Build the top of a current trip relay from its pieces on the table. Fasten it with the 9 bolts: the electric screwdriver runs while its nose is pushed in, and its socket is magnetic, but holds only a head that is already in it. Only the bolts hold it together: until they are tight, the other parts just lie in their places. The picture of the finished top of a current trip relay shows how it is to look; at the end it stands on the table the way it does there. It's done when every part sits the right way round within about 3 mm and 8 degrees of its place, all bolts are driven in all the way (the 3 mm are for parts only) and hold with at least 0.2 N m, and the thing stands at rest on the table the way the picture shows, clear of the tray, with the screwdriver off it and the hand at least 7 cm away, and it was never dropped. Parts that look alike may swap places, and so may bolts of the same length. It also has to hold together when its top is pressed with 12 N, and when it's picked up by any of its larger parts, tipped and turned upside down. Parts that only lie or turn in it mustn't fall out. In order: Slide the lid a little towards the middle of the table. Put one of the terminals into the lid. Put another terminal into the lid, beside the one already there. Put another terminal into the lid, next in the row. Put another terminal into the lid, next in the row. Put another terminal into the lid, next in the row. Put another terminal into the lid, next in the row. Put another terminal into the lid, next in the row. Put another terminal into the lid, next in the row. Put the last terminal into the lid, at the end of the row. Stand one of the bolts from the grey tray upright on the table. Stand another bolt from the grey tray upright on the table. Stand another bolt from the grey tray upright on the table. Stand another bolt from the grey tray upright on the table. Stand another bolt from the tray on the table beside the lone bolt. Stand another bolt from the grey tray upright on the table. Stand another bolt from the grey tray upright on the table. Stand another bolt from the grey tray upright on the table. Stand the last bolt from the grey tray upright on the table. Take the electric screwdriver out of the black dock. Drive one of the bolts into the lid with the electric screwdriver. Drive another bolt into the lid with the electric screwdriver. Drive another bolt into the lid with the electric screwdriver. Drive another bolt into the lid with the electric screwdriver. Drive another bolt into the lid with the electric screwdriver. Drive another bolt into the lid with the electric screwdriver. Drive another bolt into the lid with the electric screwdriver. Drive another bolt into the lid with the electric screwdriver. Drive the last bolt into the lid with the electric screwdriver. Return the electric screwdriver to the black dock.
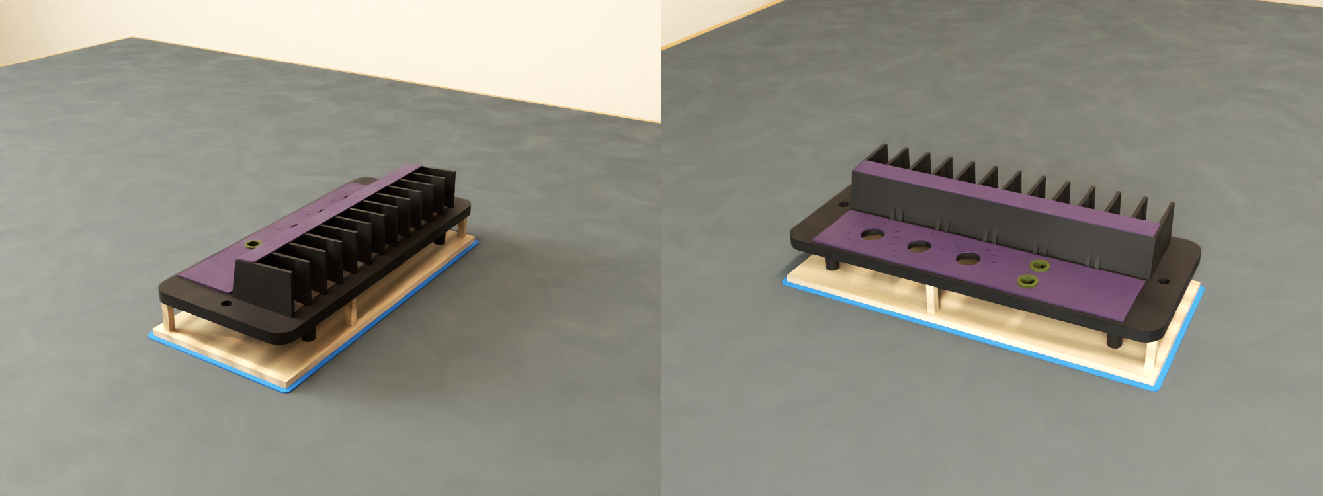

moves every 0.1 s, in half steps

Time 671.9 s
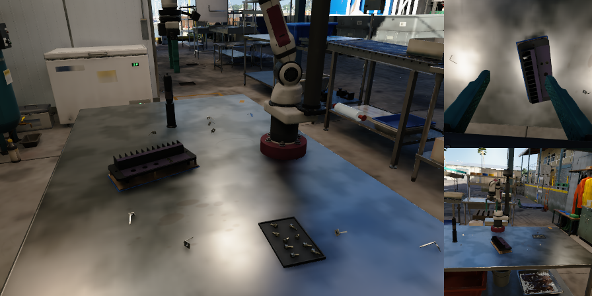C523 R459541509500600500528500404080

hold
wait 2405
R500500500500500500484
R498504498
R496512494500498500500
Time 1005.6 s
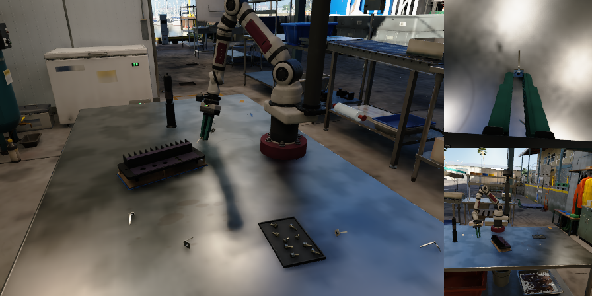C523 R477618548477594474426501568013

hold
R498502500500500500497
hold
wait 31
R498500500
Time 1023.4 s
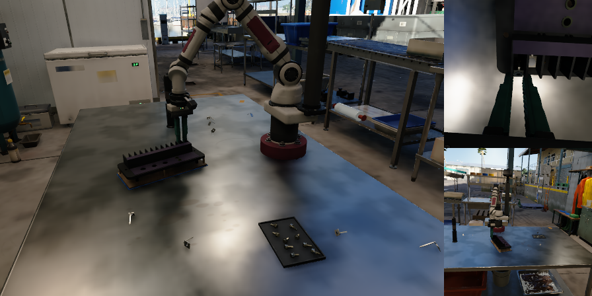C523 R460606509497600501415498448013

R502504498
hold
hold
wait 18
R502502498500500500506
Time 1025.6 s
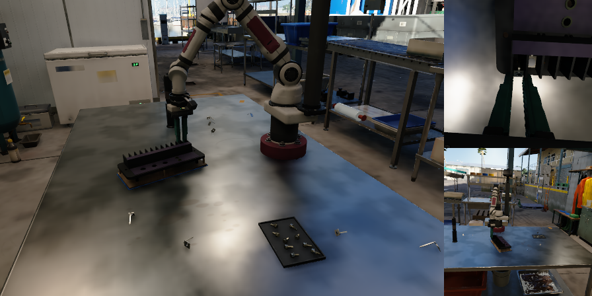C523 R460606509497600501415498448013

hold
hold
hold
hold
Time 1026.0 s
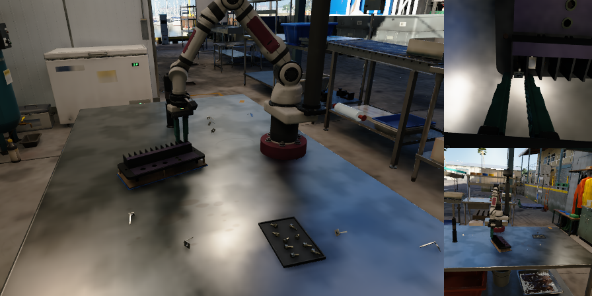C523 R460606509497600501415498448019

R500502502500500498500
R498504504500498498500
R496504506498498498500
R494504506498498498500
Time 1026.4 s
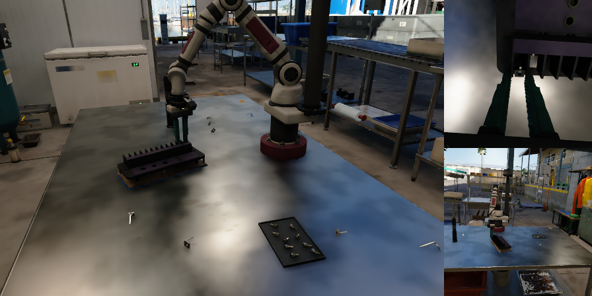C523 R459607509498600500415499447019

R494504504500496498500
R496506504
R498506506500498498500
R496504506500498498500
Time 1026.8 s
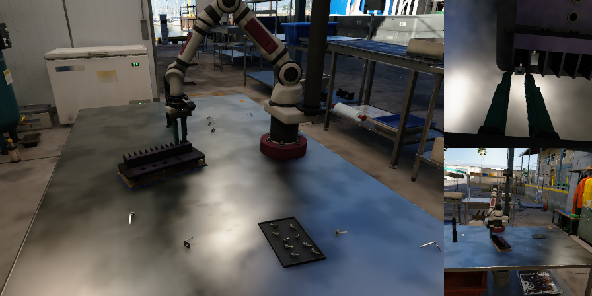C523 R459608511500600500416500446019

R496502504
hold
hold
R500500500500500500497
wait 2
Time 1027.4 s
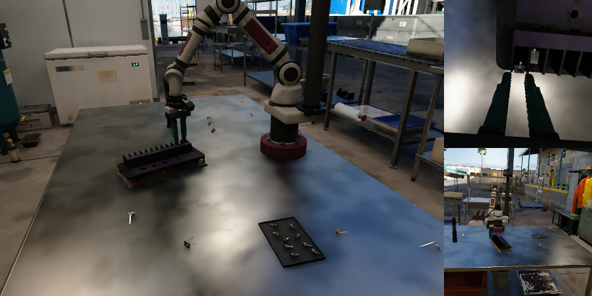C523 R458608511500600500416500445016

R500500500500500500497
hold
R500500500500500500497
hold
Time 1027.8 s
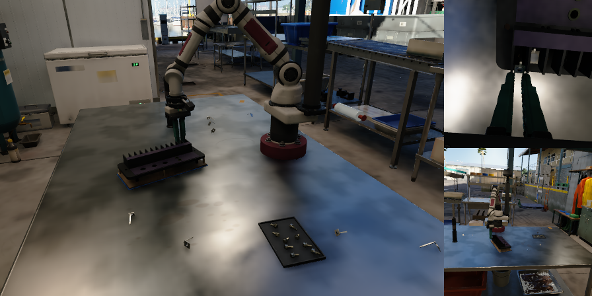C523 R458608511500600500416500445010

R500500500500500500497
hold
R500500500500498500504
hold
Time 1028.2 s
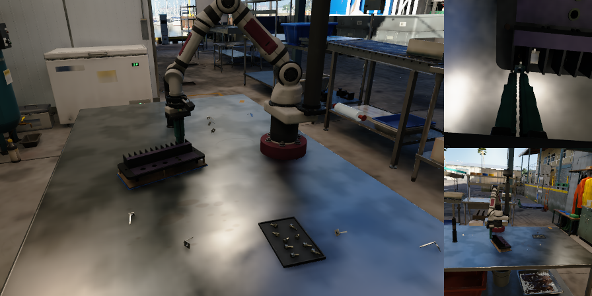C523 R458608511500600500416500445003

R502500498500500500500
hold
R502500496
R502502496
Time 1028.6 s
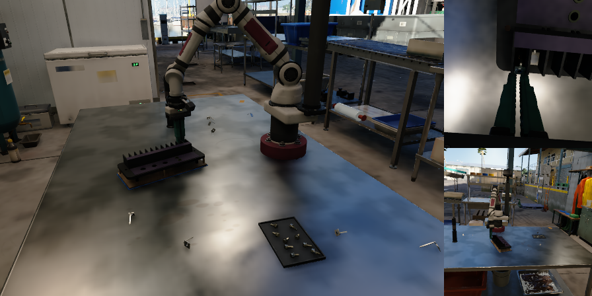C523 R458608510500600500417500445005

R504502496
hold
R506500494
hold
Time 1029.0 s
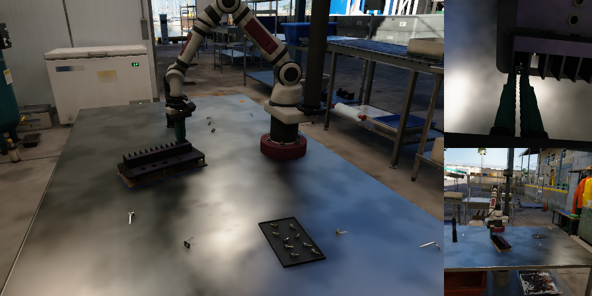C523 R459608510500600500417500445005

R502500496
R502502496
R504500496
hold
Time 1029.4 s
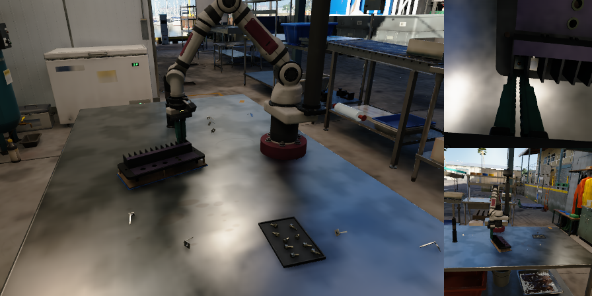C523 R460608509500600500417500445005

hold
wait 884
R500496502
R498488504500500500509
R498480508502504500500
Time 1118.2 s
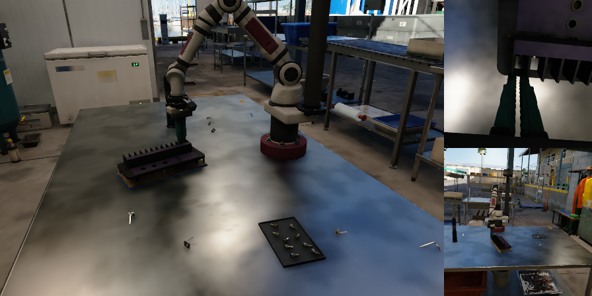C523 R460607509500600500417500445005

R499472516504508498500
R503476526508516496500
R507486534514524495500
R513496538518530493500
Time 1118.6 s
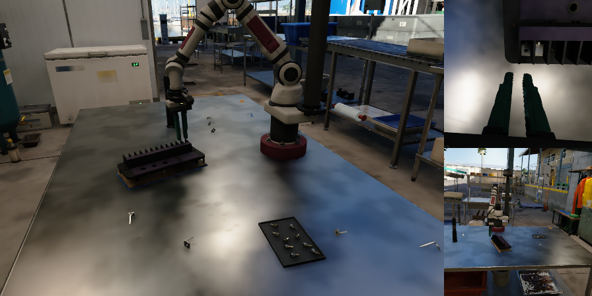C523 R460603513502600504412504452014

R515502537518534493500
R517504537518534493500
R517504537518532493500
R518504539518532493500
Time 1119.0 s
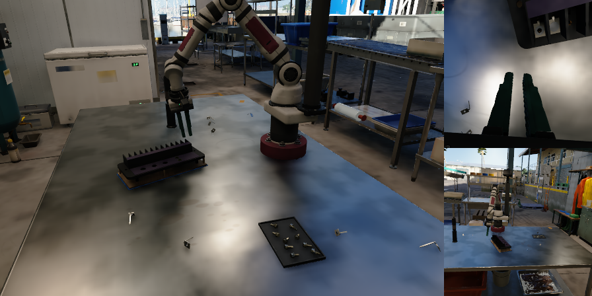C523 R464603522510598517403514479014

R518504539518534493500
R517504537518534493500
R517504535518532491500
R517504535518532491500
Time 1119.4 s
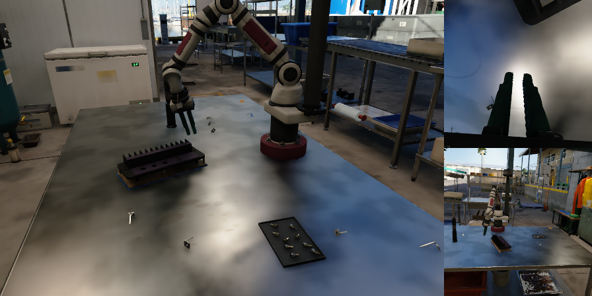C523 R467604530519595524402519503014

R517504537518532493500
R517504537518532493500
R519504537518534493500
R519504535518532493500
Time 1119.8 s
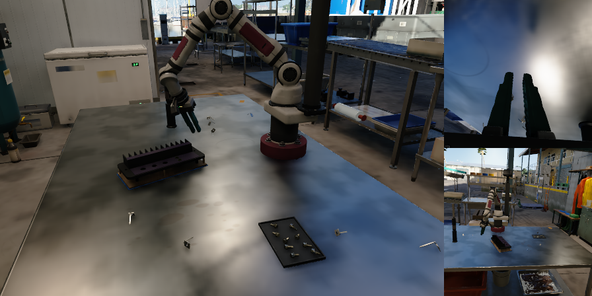C523 R471605538533590530408523533014

R517502535518532493500
R517502537518532493500
R519504537518532493500
R519504537518532493500
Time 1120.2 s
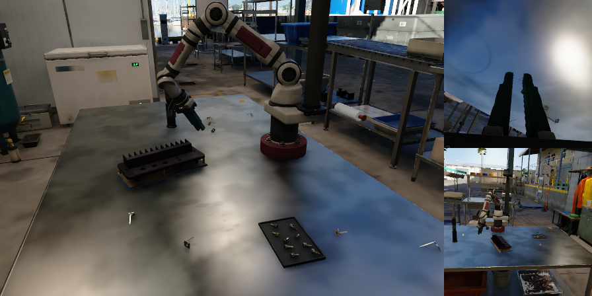C523 R475606546545584531420521557014

R517504537518532493500
R517504535518532493500
R517504535518532493500
R517504537518534493500
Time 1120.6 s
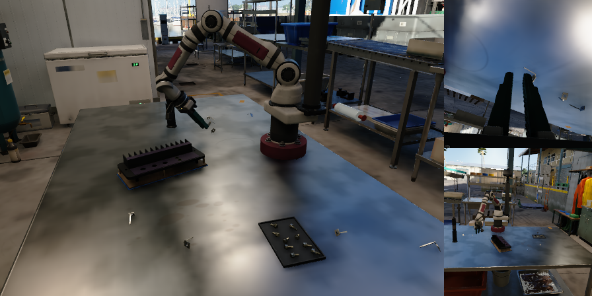C523 R479607554556577529438516577014

R518502539518532493500
R518502539518532493500
R518504539518532493500
R517508535518530493500
